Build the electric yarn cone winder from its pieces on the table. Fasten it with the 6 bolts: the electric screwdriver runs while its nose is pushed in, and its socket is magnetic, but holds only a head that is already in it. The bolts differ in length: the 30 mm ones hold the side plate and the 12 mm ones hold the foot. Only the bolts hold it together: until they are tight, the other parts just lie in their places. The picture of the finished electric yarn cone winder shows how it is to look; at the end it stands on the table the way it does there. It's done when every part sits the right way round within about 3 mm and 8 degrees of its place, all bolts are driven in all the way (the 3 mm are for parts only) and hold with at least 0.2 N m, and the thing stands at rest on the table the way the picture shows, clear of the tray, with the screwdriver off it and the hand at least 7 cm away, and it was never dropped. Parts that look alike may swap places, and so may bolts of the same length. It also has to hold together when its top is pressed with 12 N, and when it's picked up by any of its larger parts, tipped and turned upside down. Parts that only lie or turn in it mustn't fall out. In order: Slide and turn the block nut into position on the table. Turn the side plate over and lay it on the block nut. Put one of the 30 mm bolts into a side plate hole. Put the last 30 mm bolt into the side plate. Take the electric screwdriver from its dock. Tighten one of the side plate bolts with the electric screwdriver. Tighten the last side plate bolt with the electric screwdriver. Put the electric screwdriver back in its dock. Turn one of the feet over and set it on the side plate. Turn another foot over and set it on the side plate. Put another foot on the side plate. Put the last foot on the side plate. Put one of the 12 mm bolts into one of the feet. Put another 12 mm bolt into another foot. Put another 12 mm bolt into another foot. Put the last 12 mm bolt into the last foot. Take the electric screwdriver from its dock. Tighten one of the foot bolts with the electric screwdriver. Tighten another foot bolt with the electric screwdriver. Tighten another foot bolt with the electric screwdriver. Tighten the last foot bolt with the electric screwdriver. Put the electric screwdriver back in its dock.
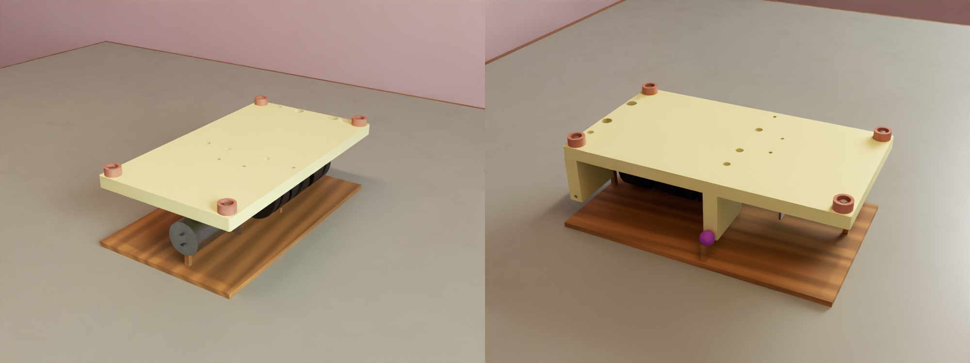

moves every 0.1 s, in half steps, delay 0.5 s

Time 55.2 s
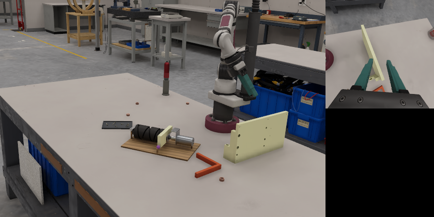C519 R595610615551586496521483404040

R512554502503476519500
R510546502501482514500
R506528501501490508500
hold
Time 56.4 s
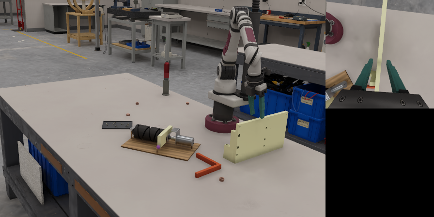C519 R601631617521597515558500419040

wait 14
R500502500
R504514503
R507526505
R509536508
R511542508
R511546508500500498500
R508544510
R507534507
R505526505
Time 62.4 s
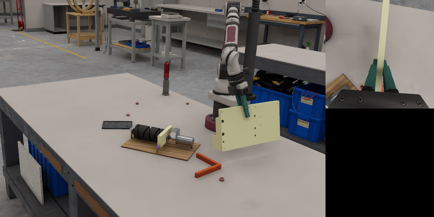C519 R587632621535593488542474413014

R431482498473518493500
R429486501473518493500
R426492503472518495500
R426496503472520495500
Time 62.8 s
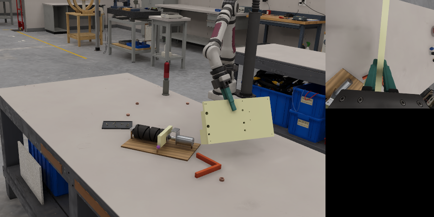C519 R573627621538586466527455415014

R426500505472518495500
R423504509470518497500
R424510515470518497500
R423514519470520497500
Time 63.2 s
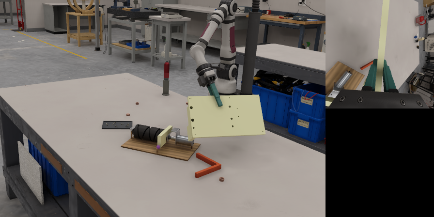C519 R559624621536575444514436424014

R425518523470518499500
R426520525472518499500
R430522526472518499500
R436522527474518499500
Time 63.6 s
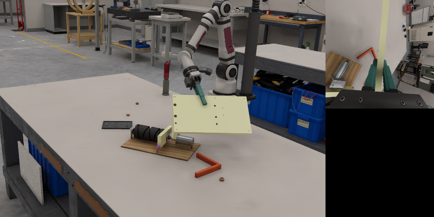C519 R543625622528560425504421438014

R442524530473516501500
R450526532475514502500
R456528533475514502500
R463526534477512502500
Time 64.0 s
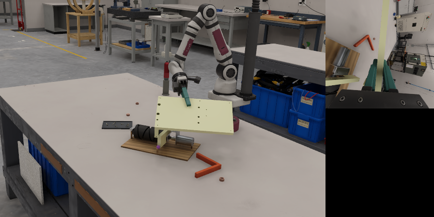C519 R528629627517544412497411455014

R467524535479512502500
R473524536481512503500
R476522534481512503500
R478518531481510503500
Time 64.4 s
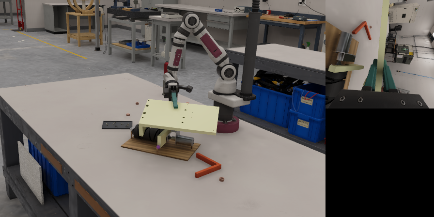C519 R516634634506528404496404472014

R481516527483508503500
R485516526486508501500
R488514524486506501500
R490512521486506501500
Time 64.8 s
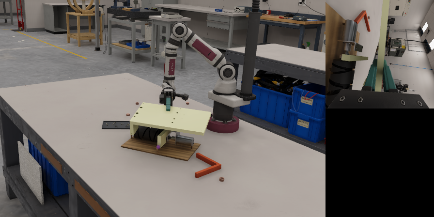C519 R510640641496515401497401485014

R494508513489504502500
R497502506494504501500
hold
R500496500494500501500
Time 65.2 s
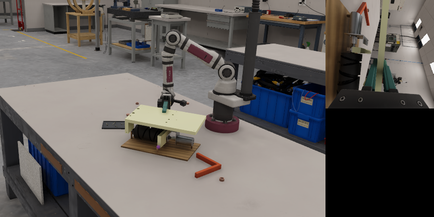C519 R506644647489506401499400494014

R500496500492500501500
R500496500492500501500
hold
hold
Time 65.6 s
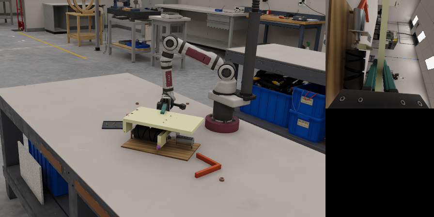C519 R505646650487502401500400498014

hold
R500494500494500501500
hold
hold
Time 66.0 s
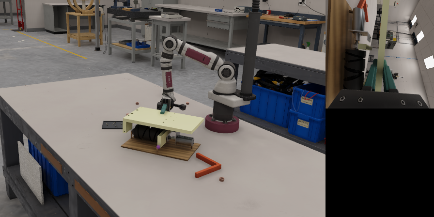C519 R505646650487501401500400499014

hold
hold
hold
hold
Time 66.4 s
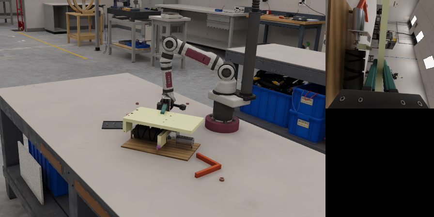C519 R505646650487500401500400500014

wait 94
R500500498
R498508498
R498516500494498501500
R498520500
R500522500495500503500
R500518498
R498512498
R498504500
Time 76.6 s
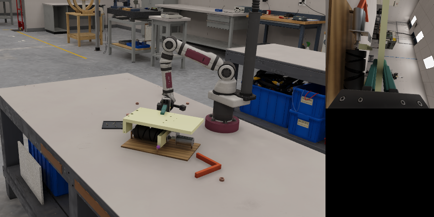C519 R504648650488500401501400500014

hold
R500496500
hold
hold
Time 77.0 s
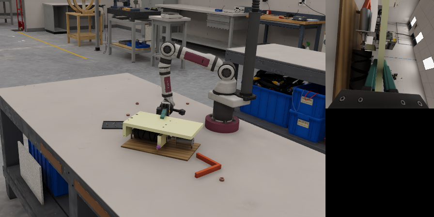C519 R504653649488500401502400500014

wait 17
R500496500
R500498500
hold
hold
R500496500
hold
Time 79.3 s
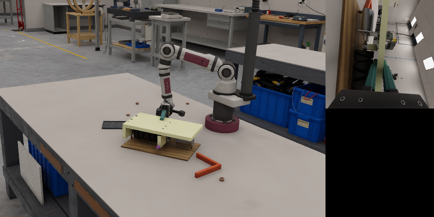C519 R504654649488500401502400500014

hold
hold
hold
hold
R500496502
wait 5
